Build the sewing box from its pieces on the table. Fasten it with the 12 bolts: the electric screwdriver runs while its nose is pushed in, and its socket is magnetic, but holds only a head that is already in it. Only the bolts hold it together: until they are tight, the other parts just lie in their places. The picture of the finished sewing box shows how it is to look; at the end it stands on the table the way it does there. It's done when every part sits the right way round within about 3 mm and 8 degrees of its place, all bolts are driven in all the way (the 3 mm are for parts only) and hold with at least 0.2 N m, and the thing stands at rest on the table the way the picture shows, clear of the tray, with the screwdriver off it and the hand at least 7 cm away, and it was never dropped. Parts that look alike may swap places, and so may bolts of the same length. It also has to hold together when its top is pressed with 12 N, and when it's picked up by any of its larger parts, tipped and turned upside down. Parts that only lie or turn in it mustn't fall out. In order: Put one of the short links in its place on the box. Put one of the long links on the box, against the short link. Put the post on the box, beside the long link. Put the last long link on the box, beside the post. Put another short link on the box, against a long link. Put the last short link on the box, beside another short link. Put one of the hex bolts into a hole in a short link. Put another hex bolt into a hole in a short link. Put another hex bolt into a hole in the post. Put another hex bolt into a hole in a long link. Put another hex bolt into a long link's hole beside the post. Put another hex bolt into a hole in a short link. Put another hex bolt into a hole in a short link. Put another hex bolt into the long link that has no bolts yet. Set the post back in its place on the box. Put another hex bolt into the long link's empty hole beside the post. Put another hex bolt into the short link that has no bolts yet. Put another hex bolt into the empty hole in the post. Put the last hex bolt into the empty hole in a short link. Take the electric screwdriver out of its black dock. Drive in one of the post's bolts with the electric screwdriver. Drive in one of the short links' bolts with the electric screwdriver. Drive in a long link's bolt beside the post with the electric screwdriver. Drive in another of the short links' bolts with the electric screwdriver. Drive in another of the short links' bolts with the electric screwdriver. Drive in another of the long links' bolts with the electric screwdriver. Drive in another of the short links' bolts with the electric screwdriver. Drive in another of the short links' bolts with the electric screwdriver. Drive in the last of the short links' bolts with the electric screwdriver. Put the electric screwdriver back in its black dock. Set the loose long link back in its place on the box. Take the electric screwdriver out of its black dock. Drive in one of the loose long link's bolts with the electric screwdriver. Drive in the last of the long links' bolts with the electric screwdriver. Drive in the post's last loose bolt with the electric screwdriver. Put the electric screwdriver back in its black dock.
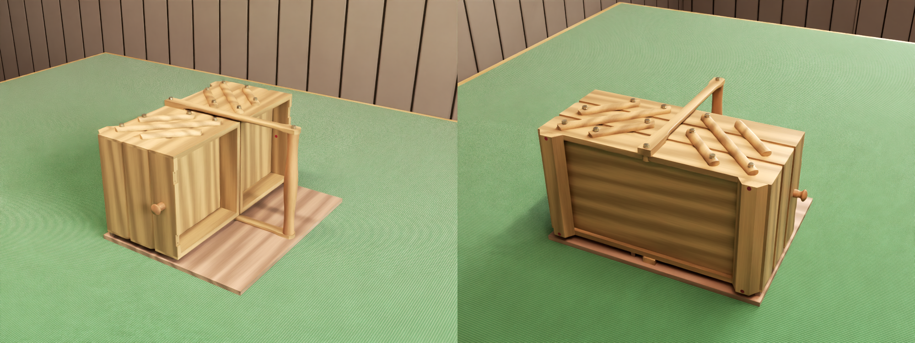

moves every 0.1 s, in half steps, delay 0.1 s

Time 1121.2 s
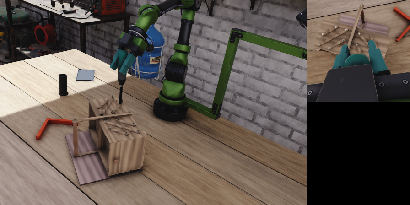C529 R480599480462579451422501563037e547548570

hold
R500510500
hold
R502510499
hold
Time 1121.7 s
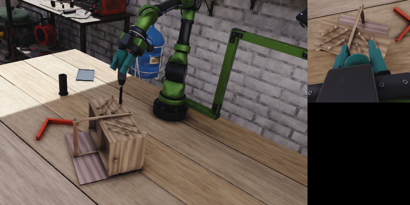C529 R479600480462579451422501563037e547548570

hold
hold
R500510500
hold
hold
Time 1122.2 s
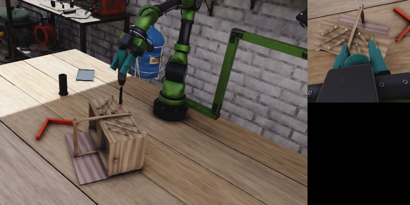C529 R480600480462579451422501563037e547548570

hold
hold
R500510500
hold
hold
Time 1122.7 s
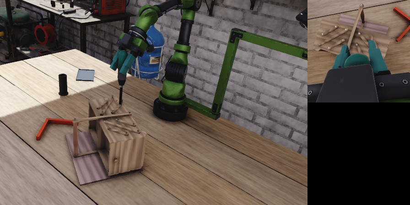C529 R480600480462579451422501563037e547548570

R502510499
hold
R500510500
R500510500
hold
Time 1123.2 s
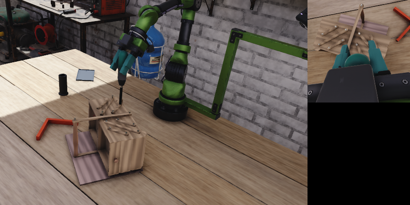C529 R480600480462579451422501563037e547548570

hold
R500512500
hold
hold
hold
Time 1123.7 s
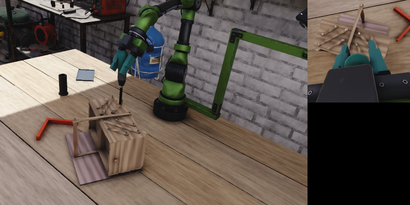C529 R480600480462579451422501563037e547548570

hold
hold
hold
hold
hold
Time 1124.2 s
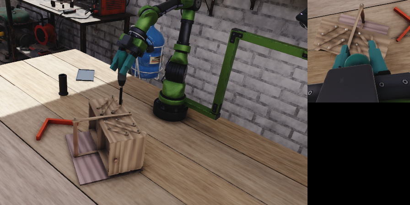C529 R480600480462579451422501562037e547548570

hold
hold
hold
hold
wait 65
R500508500
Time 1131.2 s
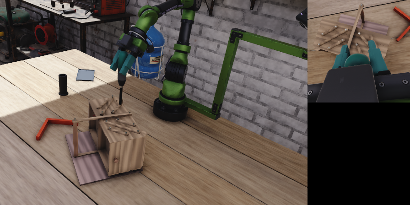C529 R480600480462579451422501563037e547548570

R500498500
R502490499
R502490499
R502488499
R500482500
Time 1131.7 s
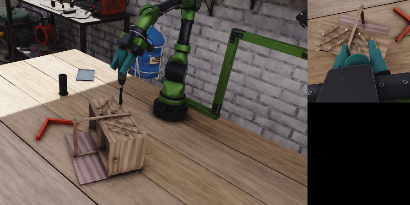C529 R480599480462579452422501563037e547548570

R499480503
R491472511500506500500
R479464526500512500500
R460458546500522500500
R444456563500532500500
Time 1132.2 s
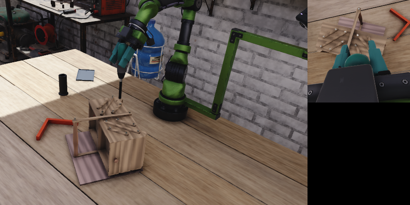C529 R478593482460579453425501566037e548548571

R434454571500538500500
R430460572500540500500
R429472575501538502500
R430484576501538502500
R432498578500538500500
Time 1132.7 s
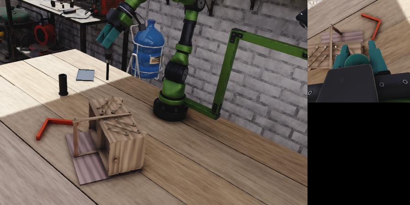C529 R461583501447579468450501587037e551547567

R432506578500538500500
R431514576502538499500
R431520576502538499500
R433528580501540502500
R434534583501540502500
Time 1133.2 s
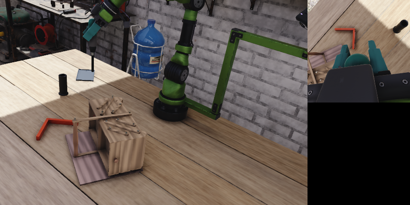C529 R442585521440579489483501599037e547545559

R433538582500538500500
R432540578500538500500
R433540575500538500500
R433540575500538500500
R433540575501538502500
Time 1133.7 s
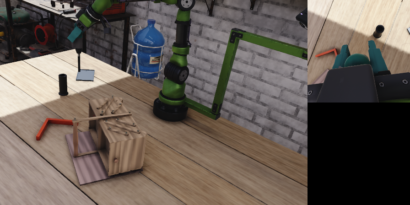C529 R424596542440579511519501598037e535544546

R435540575501538502500
R440540575500538500500
R443538572500536500500e414534458
R449532560500528500500
R459526544500522500500
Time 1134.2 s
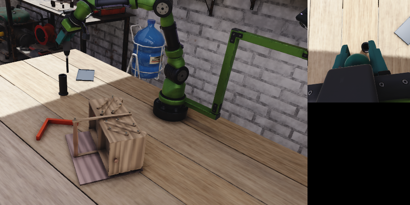C529 R407607563447579531552501586037e513550534

R473522529500516500500
R486524517501508502500
R495526506501504502500
R500534500
R501544497
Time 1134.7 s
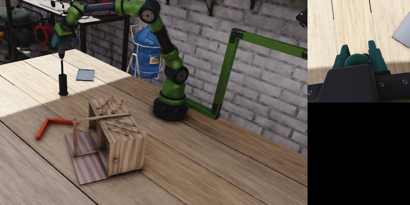C529 R400614570451579538562501578037e503555531

R502554499
R499560498
R499560498
R500550500
R503538501
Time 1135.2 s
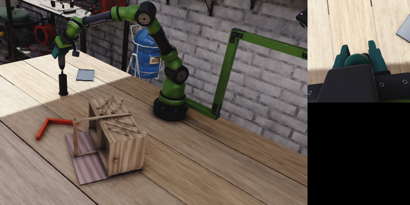C529 R400629570451579538562501578037e499558529

R502528499
R502524499
R502520499
R500516500
R500508500
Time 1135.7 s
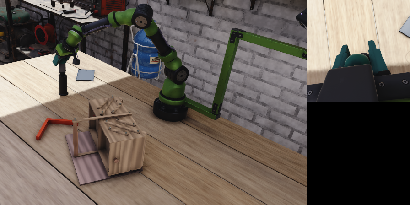C529 R400637570451579538563501578037e497560527

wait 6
R500500500500500500525
hold
hold
hold
hold
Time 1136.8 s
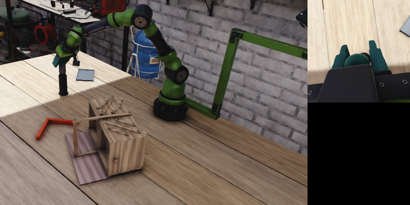C529 R400638570451579538562501578047e496561527

hold
hold
R503494497
R510484491
R517472486
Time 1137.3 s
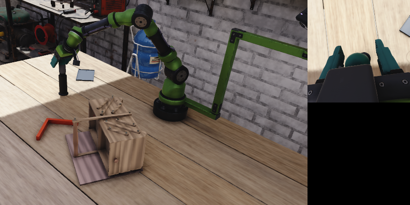C529 R401637570451579538562501578062e497560527

R524464482
R527458479
R529456478
R527458479
R526462482
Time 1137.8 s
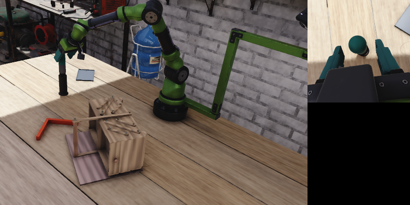C529 R408626565451579538562501578062e506555526

R521470485
R513478490
R506488494
R503496497
R500498500
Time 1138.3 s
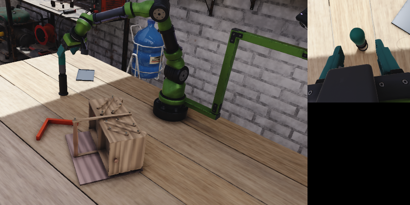C529 R412621562451579538562501578062e513552527

hold
hold
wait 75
R500498500500498500470
R503488495499494498500
R505476490499490496500
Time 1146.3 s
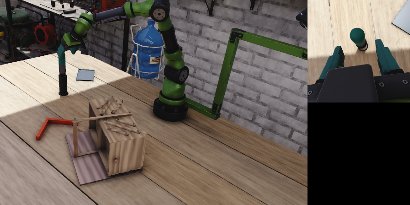C529 R412620562451579538562501578062e513552527

R509456482496482495500
R515438474496474493500
R520424471495468491500
R523416468495466489500
R525418465495466489500
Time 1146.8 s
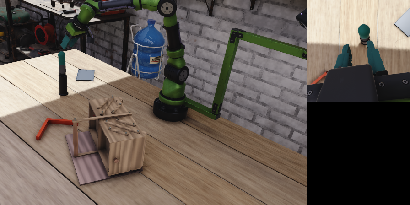C529 R415607556449582526546500589032e521547535

R526422463495466489500
R528430462496466489500
R531436459498466488500
R536446453499464490500
R539454450499464490500
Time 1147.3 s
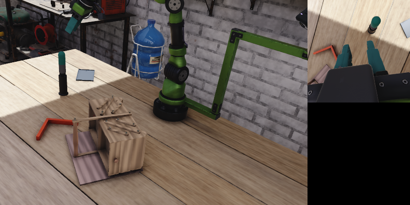C529 R423587546453588507516501599032e527545541

R543464445500466487500
R547470441500466487500
R550478438501466489500
R554484437501466489500
R559494433503466489500
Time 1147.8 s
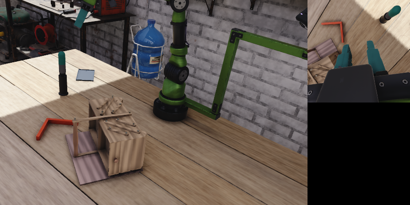C529 R435577531462592493483501599032e531545543

R560502429503466489500
R558510432505466488500
R556514437505466488500
R552522440505464488500
R547530443505464490500
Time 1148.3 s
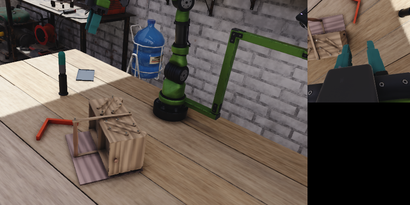C529 R450578514475596486453501588032e535544545

R543536449505466490500
R540540452506466492500
R537550457508466491500
R534560462508466491500
R532570467508466493500
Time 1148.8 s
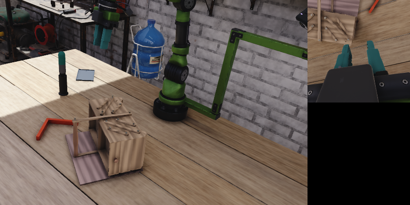C529 R462588500488598486428501569032e536544545

R529576472508466493500
R526582475510466493500
R523584478511466495500
R521582479509466495500
R521578479510468497500
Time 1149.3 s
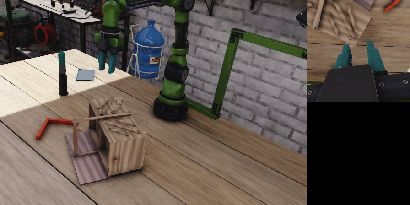C529 R469609493497600492410501543032e534544541

R517564482508472498500
R514550485506478498500
R511536488504484499500
R506526492504490499500
R503512497
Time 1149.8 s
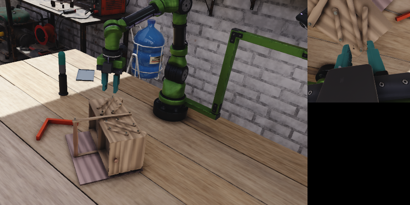C529 R473625488501600499402501521032e531545535

R502504499
R500500500
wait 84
R500500500500498500497
R499502490
R495502476500500500500
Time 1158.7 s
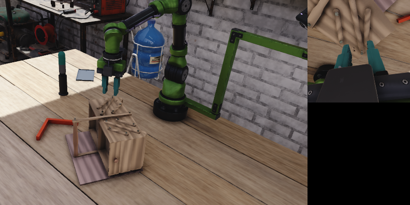C529 R474626488501600500402501518032e531545535

R493504464500502500497
R493504456
R491504452500500500497
R491504452
R493510458500500500497
